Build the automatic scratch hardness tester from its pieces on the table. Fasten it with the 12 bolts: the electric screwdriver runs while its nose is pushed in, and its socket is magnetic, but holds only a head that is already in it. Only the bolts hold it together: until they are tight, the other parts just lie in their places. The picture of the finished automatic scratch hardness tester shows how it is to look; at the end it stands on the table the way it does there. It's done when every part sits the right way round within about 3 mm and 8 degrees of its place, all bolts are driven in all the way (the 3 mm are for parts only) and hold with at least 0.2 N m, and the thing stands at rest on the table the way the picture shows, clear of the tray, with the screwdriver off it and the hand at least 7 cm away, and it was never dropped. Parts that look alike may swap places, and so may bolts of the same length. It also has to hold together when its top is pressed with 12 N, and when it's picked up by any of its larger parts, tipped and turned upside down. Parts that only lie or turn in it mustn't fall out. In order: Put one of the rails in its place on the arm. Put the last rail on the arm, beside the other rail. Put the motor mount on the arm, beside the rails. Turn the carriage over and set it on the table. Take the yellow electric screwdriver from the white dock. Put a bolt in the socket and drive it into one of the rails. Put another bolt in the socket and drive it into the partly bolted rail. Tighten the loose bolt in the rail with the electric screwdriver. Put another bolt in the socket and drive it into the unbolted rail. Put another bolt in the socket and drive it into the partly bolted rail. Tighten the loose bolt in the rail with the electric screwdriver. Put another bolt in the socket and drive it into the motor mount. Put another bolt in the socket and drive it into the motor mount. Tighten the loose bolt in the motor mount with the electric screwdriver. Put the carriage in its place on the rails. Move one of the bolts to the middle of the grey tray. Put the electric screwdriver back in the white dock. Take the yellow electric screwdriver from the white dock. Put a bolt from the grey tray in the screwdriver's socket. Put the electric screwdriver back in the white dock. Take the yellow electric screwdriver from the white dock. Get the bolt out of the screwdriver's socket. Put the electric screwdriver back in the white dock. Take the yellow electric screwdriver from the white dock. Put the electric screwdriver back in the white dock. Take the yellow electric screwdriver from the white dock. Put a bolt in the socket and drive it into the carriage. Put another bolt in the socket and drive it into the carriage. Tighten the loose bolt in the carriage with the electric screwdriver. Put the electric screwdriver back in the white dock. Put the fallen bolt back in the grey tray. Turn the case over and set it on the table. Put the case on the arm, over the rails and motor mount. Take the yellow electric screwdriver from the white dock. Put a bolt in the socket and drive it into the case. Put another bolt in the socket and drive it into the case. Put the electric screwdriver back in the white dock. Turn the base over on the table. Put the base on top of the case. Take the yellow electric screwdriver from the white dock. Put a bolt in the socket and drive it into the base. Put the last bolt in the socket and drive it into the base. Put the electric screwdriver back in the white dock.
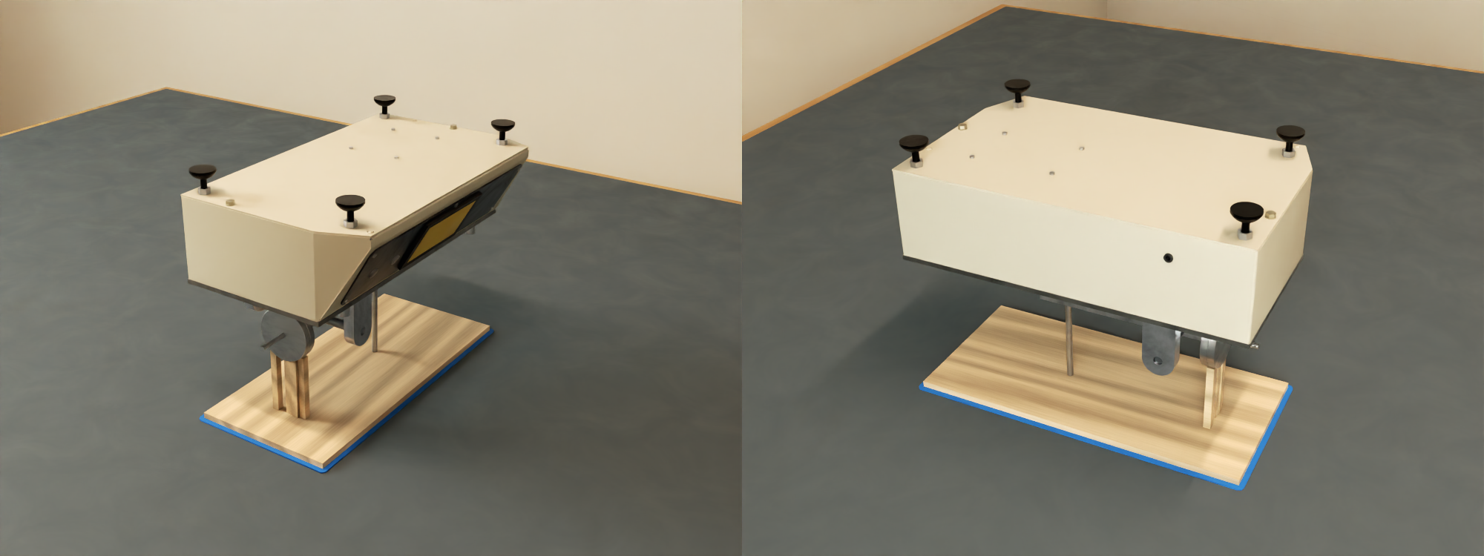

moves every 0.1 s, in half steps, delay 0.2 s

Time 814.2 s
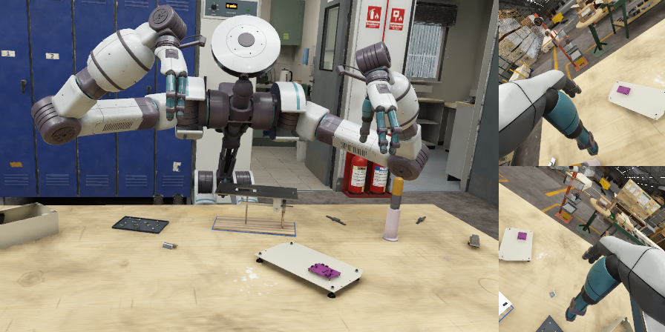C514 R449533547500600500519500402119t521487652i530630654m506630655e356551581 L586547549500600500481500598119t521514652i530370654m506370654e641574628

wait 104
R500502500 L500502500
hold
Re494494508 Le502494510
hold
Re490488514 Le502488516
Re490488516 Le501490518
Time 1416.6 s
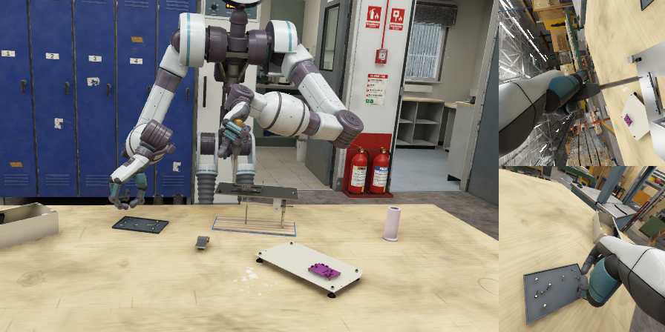C514 R410616577507599490422499438000t524546633i527571636m508554593e387596704 L503557569563541434571505570000t585382598i531459587m508456569e590556666

hold
hold
hold
hold
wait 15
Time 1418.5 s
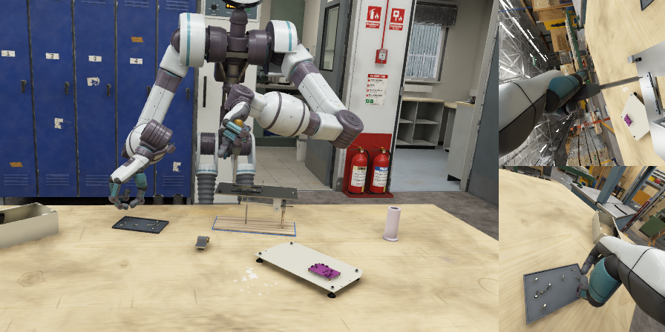C514 R410616577507599490422499438000t524546633i527571636m508554593e387596704 L503557569563541434571505570000t585382598i531459587m508456569e590556666

hold
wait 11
L500500500
L500502500
L500506500
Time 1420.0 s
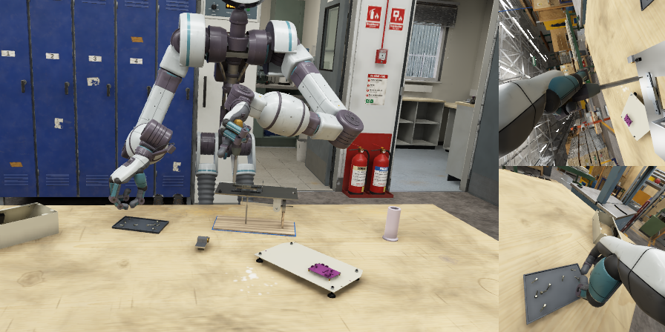C514 R410616577507599490422499438000t524546633i527571636m508554593e387596704 L503557569563541434571505570000t585382598i531459587m508456569e590556666

L500510500
L500512500
L500510498
L500506498
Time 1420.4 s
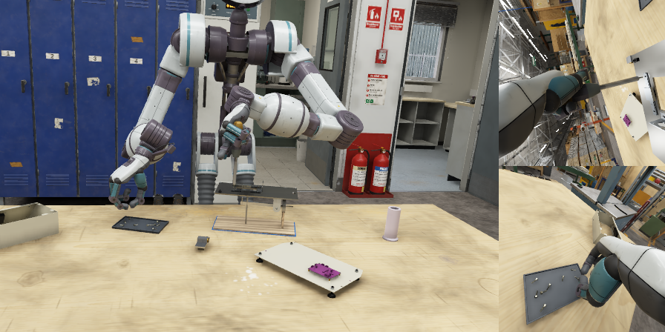C514 R410616577507599490422499438000t524546633i527571636m508554593e387596704 L503559569563541434571505570000t585382598i531459587m508456569e590557667

L500502500
L500500502
L497498504
hold
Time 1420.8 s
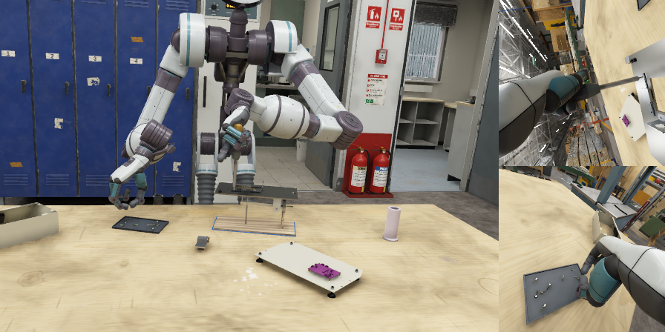C514 R410616577507599490422499438000t524546633i527571636m508554593e387596704 L503561568563541434571505570000t585382598i531459587m508456569e590558667

L498500498
L501500494
L502500500e507494497
L501500504
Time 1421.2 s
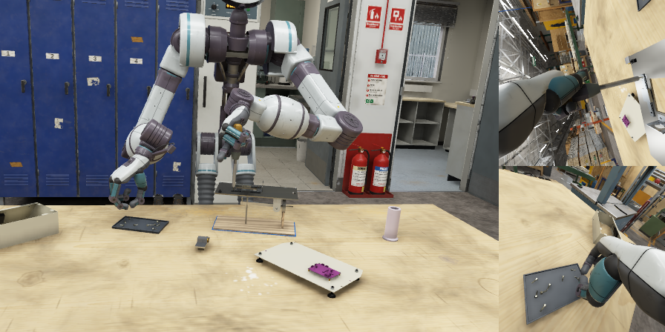C514 R410616577507599490422499438000t524546633i527571636m508554593e387596704 L503561568563541434571505570000t585382598i531459587m508456569e590558667

L498498500
L498498498500500500500
L502500500
hold
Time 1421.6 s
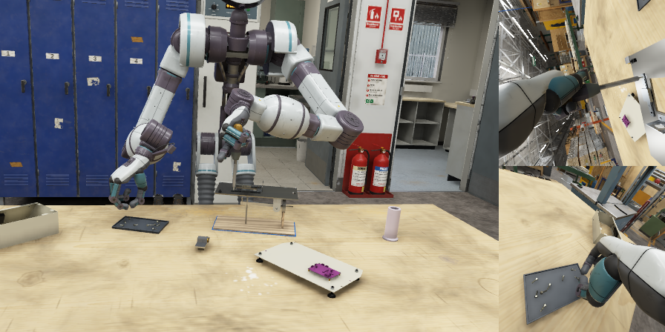C514 R410616577507599490422499438000t524546633i527571636m508554593e387596704 L503561568563541434571505570000t585382598i531459587m508456569e590557667

L500500502
hold
L500500498
R500500500
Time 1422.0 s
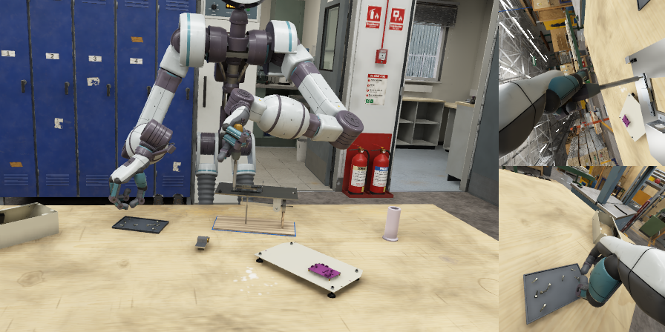C514 R410616577507599490422499438000t524546633i527571636m508554593e387596704 L503561568563541434571505570000t585382598i531459587m508456569e590557667

L499498504
L497498506
L498500502
hold
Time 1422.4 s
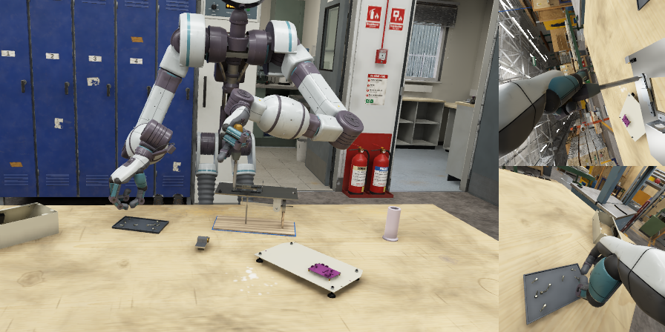C514 R410616577507599490422499437000t524546633i527571636m508554593e387596704 L503561569563541434571505570000t585382598i531459587m508456569e590557667

L500500498
L500500498
hold
hold
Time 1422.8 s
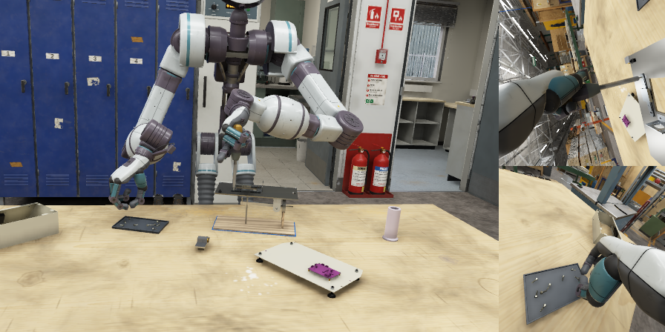C514 R410616577507599490422499438000t524546633i527571636m508554593e387596704 L503561568563541434571505570000t585382598i531459587m508456569e590557667

hold
hold
hold
hold
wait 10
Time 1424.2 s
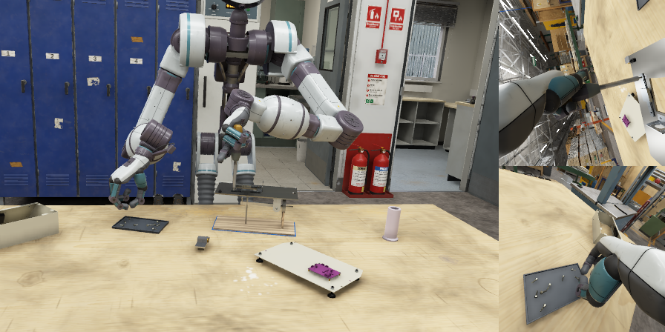C514 R410616577507599490422499438000t524546633i527571636m508554593e387596704 L503561568563541434571505570000t585382598i531459587m508456569e590557667

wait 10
L500500502
L499500504
L499500504
L499502504
hold
L500504502
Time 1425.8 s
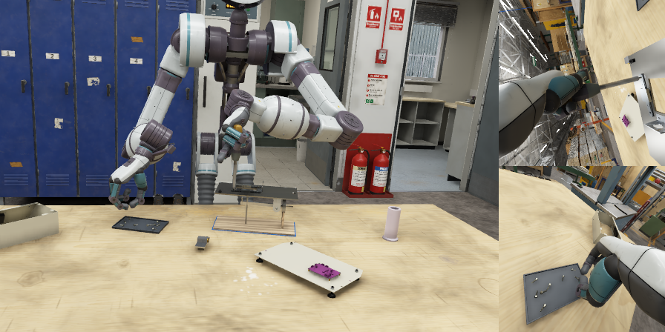C514 R410616577507599490422499438000t524546633i527571636m508554593e387596704 L503561569563541434571505570000t585382598i531459587m508456569e590558667

hold
L500502502
hold
L500500500
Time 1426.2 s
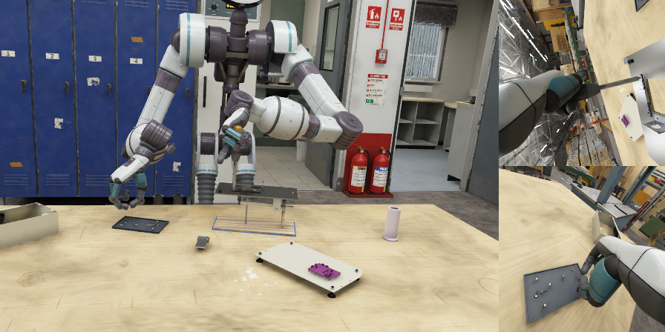C514 R410616577507599490422499438000t524546633i527571636m508554593e387596704 L503562569563541434571505570000t585382598i531459587m508456569e590558668

hold
hold
hold
hold
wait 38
